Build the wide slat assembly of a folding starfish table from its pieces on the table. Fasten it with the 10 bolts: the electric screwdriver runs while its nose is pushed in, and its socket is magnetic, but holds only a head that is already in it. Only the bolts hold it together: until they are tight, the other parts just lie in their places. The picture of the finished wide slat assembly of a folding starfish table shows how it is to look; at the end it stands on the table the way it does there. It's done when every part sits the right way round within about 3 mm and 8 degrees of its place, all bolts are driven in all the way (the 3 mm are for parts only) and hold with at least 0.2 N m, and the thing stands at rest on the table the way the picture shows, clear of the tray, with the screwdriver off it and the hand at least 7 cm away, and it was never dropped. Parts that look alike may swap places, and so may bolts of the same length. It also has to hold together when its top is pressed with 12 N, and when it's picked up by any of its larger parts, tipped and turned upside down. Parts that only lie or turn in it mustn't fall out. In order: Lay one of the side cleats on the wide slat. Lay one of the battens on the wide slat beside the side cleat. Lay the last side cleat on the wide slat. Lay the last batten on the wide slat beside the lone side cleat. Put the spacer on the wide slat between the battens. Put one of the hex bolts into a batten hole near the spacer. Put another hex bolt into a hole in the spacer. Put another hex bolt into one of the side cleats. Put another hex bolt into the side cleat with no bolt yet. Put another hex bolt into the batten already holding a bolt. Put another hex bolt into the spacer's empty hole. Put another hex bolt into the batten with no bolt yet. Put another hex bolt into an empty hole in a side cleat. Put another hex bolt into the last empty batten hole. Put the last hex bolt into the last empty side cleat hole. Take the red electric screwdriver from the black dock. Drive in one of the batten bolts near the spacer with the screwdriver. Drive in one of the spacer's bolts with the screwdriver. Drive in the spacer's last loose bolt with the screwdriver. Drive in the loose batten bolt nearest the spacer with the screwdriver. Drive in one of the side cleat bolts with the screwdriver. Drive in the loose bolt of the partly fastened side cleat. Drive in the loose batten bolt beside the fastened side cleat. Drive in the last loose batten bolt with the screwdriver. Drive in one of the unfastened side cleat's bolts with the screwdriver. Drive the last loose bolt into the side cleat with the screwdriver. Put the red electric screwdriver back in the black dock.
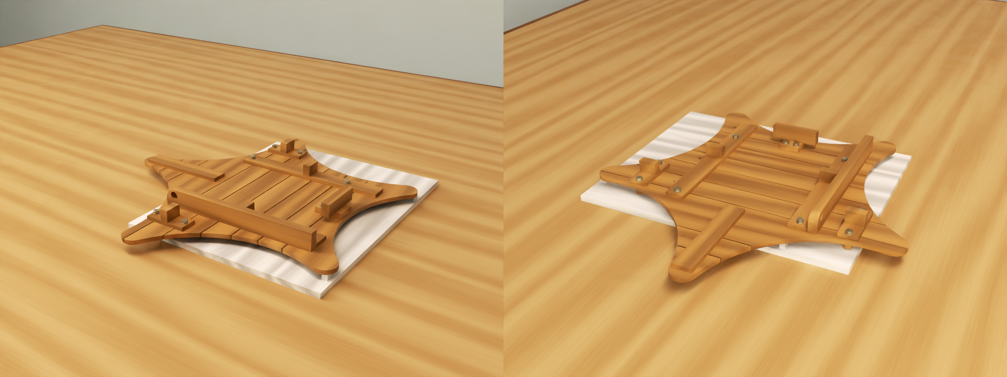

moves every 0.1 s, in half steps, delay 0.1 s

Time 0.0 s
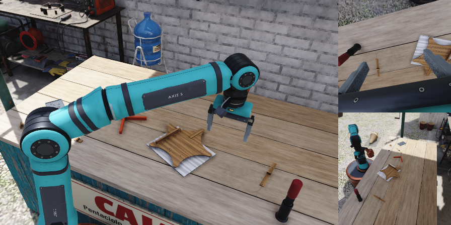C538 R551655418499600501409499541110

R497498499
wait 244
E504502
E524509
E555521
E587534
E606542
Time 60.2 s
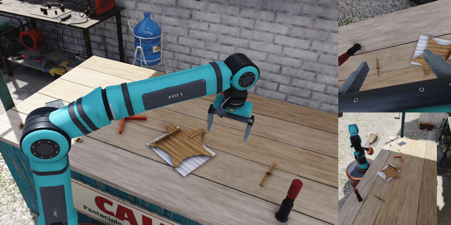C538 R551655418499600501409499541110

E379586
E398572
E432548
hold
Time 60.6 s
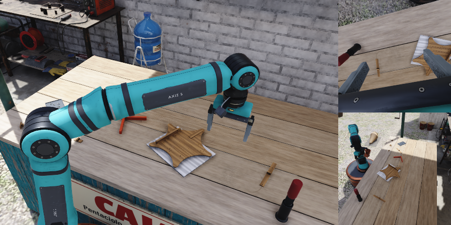C538 R551655418499600501409499541110

hold
hold
hold
hold
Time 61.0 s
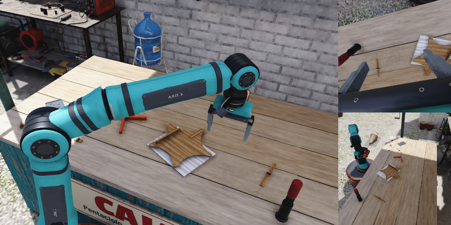C538 R551655418499600501409499541110

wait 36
R497496499
R497494499
R494492501
R483492506500502500500
R468494512498504501500
R445502520496506502500
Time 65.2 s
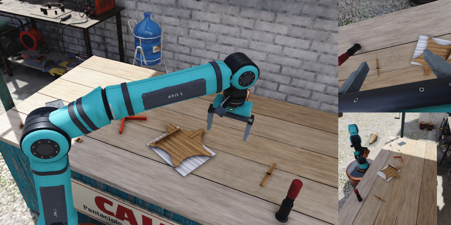C538 R550654418499600501409499541110

R428512531496506502460
R411524542495508503460
R397530549493510503460
R388534553492512506460
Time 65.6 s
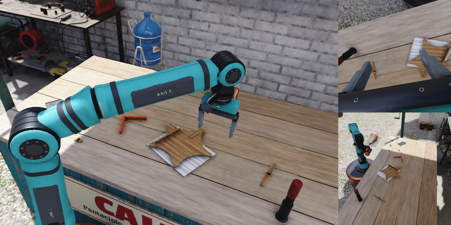C538 R540656423498600498410499544084

R383534553492512506460
R379534554494512506476
R377536555493512504500
R377538556493512504500
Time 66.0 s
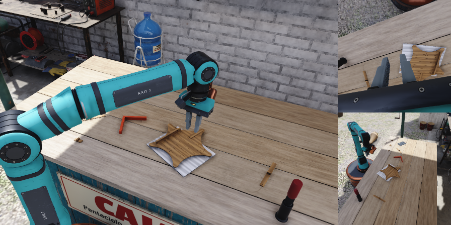C538 R521662432495600493414499551021

R381542554492512507500
R386542551493512507500
R389540549493512507500
R388540549493512507500
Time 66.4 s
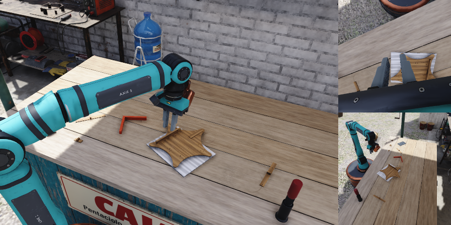C538 R501670441492599488417500556021

R388542550493512507500
R386544551493512508500
R384544553495512506500
R380542551495512507500
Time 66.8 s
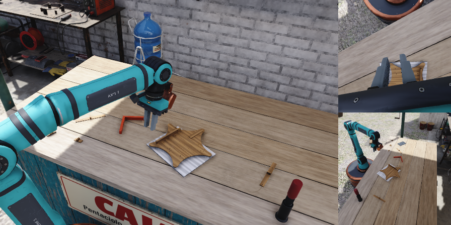C538 R482677450487598484422500562021

R378542550494512508500
R379540552494512508500
R383542554494512508500
R387540557494512508500
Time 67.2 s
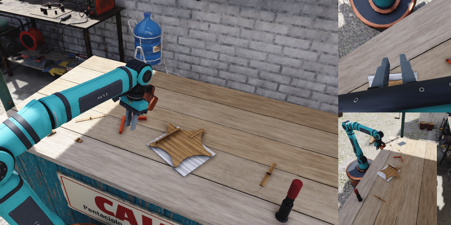C538 R462684459483597481426500567021

R388538558495514510500
R386536560496514510500
R383536561496514510500
R378538561495512509500
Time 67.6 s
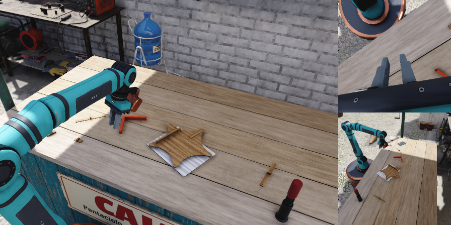C538 R443692468478595478431500572021

R378542559495512509500
R378544555495512509500
R382542551496514510500
R381540549497514510500
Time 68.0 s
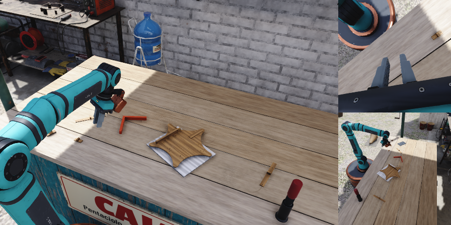C538 R423699478472593476436501577021

R382540551495514509500
R382538555494512511500
R384534558494512511500
R385536560496512512500
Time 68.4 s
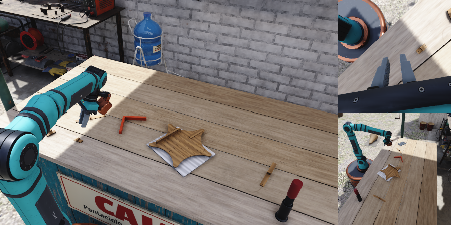C538 R403706487467591475442501581021

R384538561498514510500
R382540560496514509500
R380538560496514509500
R381538558495512511500
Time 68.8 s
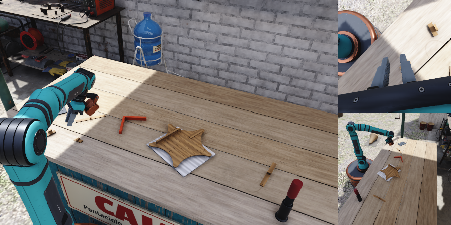C538 R386712495461589475447500585021

R384538559496512511500
R384540558496514511500
R381540558497514510500
R381542554499514511500
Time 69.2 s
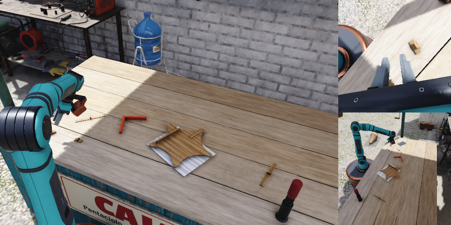C538 R363720506454585475453501588021

R381544554499512511500
R382542556497512512500
R383538558497514512500
R383534557497514512500
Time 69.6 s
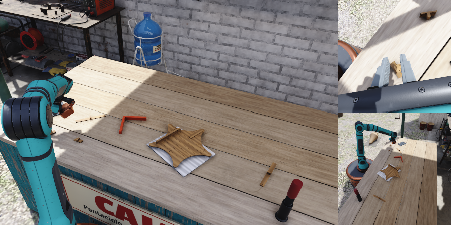C538 R346726514449583476459501591021

R386534554498514510500
R395536548498512510500
R407534542499510508500
R429530532499508508500
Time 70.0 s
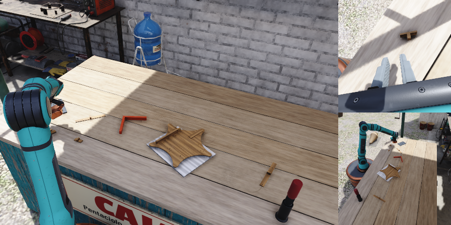C538 R324734525442579479467501594021

R449526525
R472520516
R485512508501502503500
R495504503
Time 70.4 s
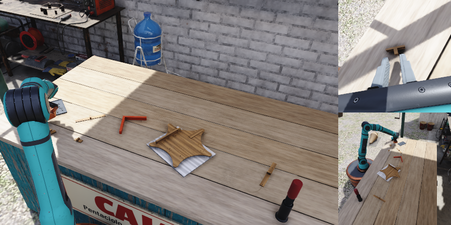C538 R314739529439577480470501595021

hold
hold
hold
R501498498
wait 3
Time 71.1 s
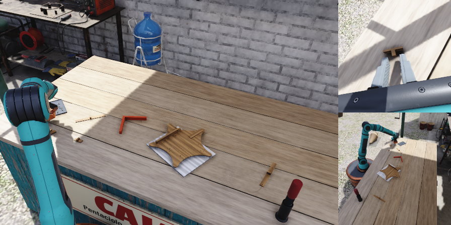C538 R313740530439577480470500595021

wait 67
R499498497
R497500497502502501500
R494506494
R490512493
R488514492
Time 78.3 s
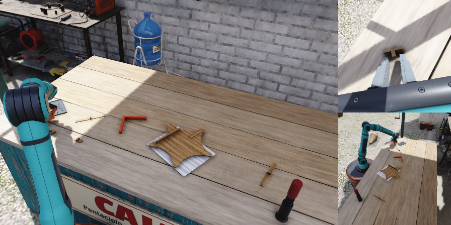C538 R312741529438577482471500596021

R487514494
R491510495
R495506496
R499500497500500500478
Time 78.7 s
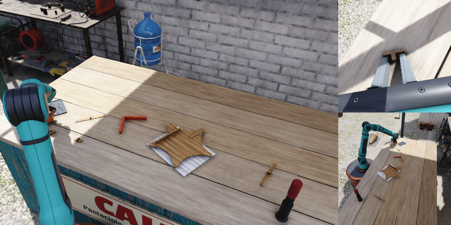C538 R310744529438577482471500596021

hold
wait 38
R501496498
R501492498
R509486499501502498500
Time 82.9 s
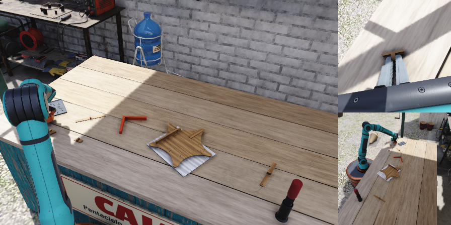C538 R310744529438577481471500596006

R521482498501504496500
R544478499503506490500
R565478499505510485500
R592478499504514478500
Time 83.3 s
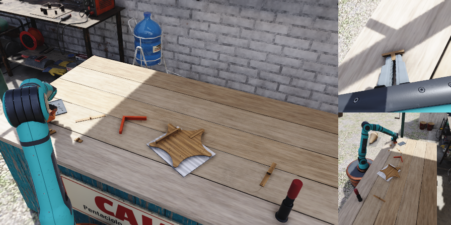C538 R314741529441579483473500596006

R613482498505518472500
R628484499505522470500
R635484499505522468500
R640482500504524466500
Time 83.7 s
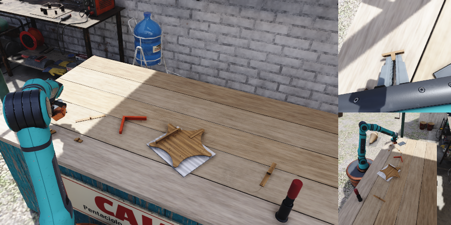C538 R333739529451587492484501599006

R644482499505522464500
R645482499504522464500
R644484500501522464500
R644486501500524466500
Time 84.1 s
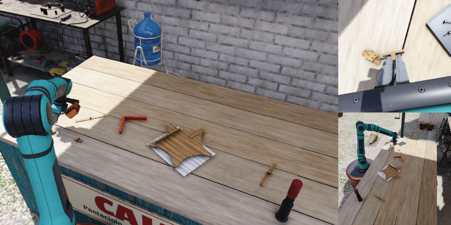C538 R357736529468595499497500600006

R646488502499524466500
R646490499497524466500
R646494498496524464500
R646494499495524464500
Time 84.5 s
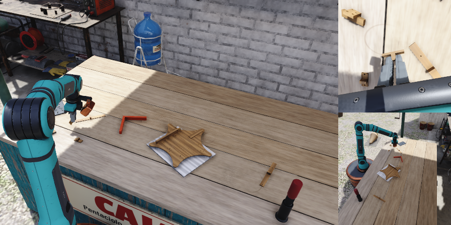C538 R381735529487599501511501599006

R645490500495524464500
R648486498494524464500
R648486495493522465500
R648488492490522465500
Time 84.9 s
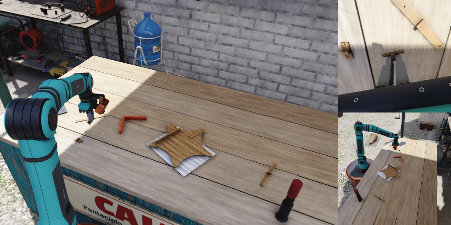C538 R405734530506600498525500597006

R647490491489524468500
R646490493488524468500
R648490493486524467500
R647490492485524467500
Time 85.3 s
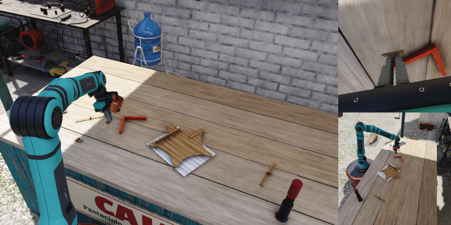C538 R427732529521597491536501593006

R646490490486524467500
R643492488485522467500
R640494488483522468500
R639494491482522471500
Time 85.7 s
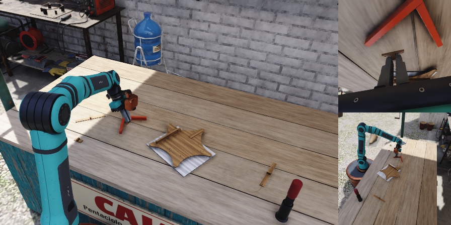C538 R454731527538590478550501587006

R640496492481524472500
R642498491480524473500
R642500490479524471500
R638502490478522471500
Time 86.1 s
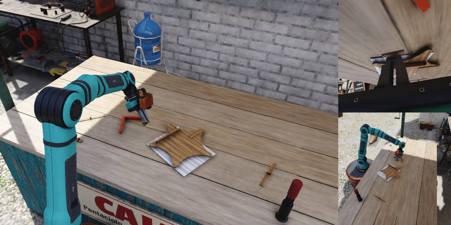C538 R478731526547580462562501579006

R633504489478522474500
R621510490479520476500
R602514489481518480500
R579518492484514484500
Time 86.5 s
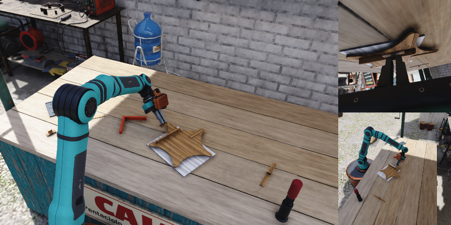C538 R500732524552568447571500570006

R556520496488510489500
R535518497493506493500
R517516499
R505508497
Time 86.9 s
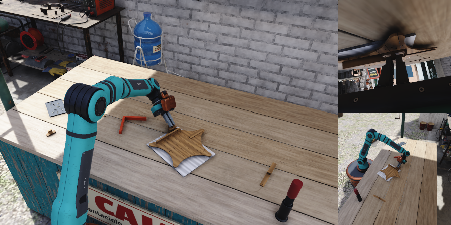C538 R509736524552561440575501566006

hold
hold
R500498500
hold
hold
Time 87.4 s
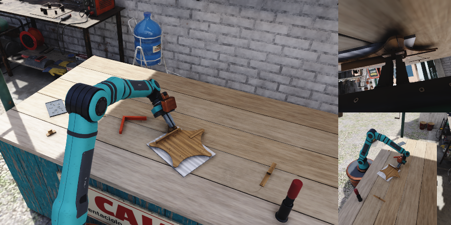C538 R509737524552560440575501566006

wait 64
R498500499
R498504499
R497508500
R498510499
hold
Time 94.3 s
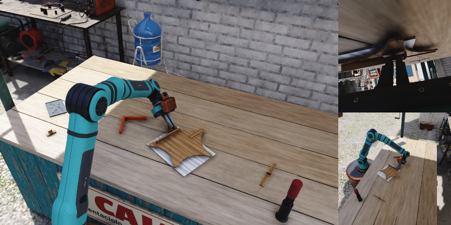C538 R509738524552560440575501566006

hold
hold
R498502499
hold
hold
hold
hold
R500502497
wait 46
R500502497500500500514
R500502497500500500507
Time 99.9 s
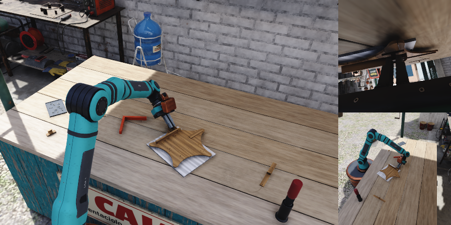C538 R509738524553560440575500566006

hold
R498494499
R497488500
R494478500
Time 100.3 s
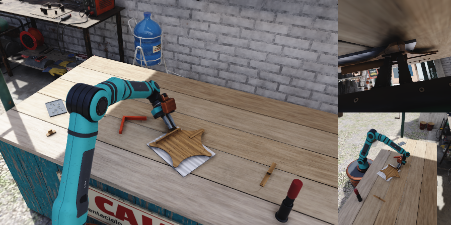C538 R509739524553560440575501566013

R494464500
R482454503503502500500
R469446505503504500508
R445448508502508501500
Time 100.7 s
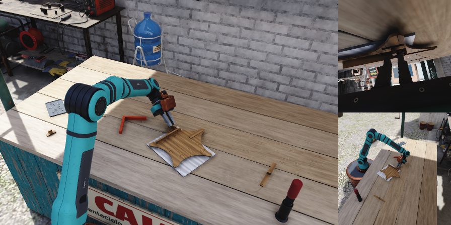C538 R508734524552560440575500566013

R426454510500510500500
R400468513502512501500
R383478514503514503500
R371486516508516506500
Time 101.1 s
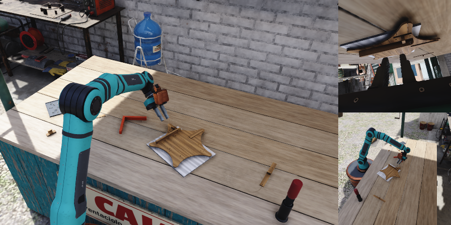C538 R497727526549561438578500562021

R366490519514518511500
R362488524520518514500
R361486526526516518500
R361490527530516519500
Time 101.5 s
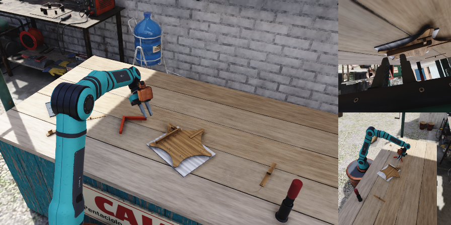C538 R475725530541567438584499555021

R359496526532516520500
R360500525535516520500
R362504526535516519500
R363508528537516520500
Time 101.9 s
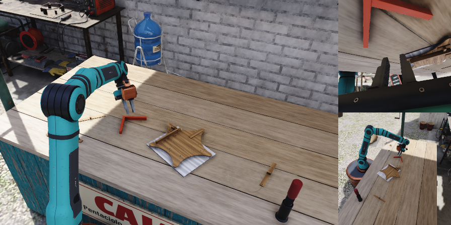C538 R451724534529580448588499547021

R362516530538514519500
R363524528537512520500
R363532527539510520500
R369534527542506520500
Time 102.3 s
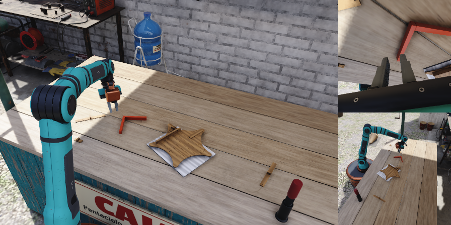C538 R428727539517592464592499539021

R375534526544504520500
R389534525540502518500
R403536522535500514500
R426534518528500511500
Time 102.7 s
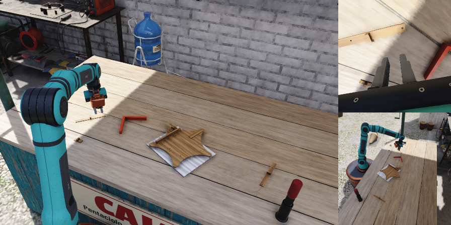C538 R407733544506599486593499537021

R445530513522500509500
R467524508
R483516504
R495510502
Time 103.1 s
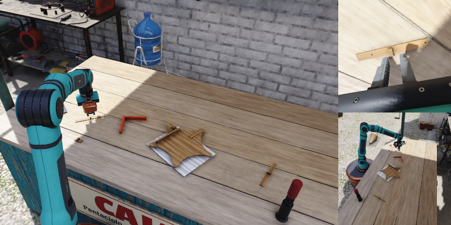C538 R396738547501600499593499536021

hold
hold
hold
R501496498
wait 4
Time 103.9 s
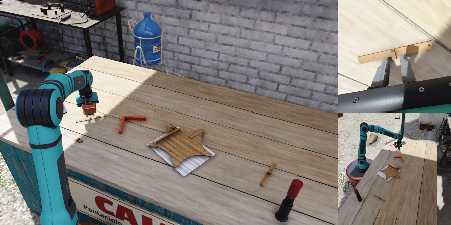C538 R395740547501600500593499536021

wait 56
R501498498
R497502501
R497506503501498503500
R497512501
R500516500
R501518498
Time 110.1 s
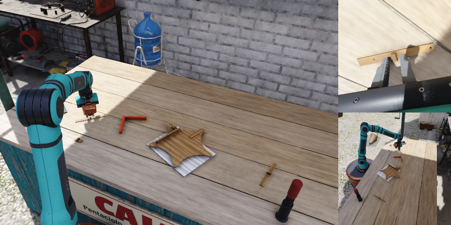C538 R395741548500600500593500537021

R501516498
R499510497
R499504497500500500478
hold
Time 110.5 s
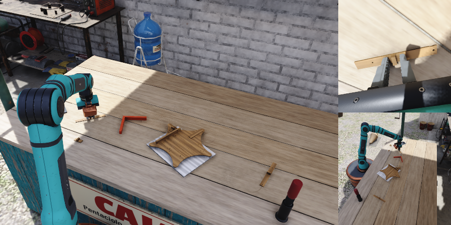C538 R395744548500600500593500537021

hold
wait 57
R503494499
R503490497
R509482493
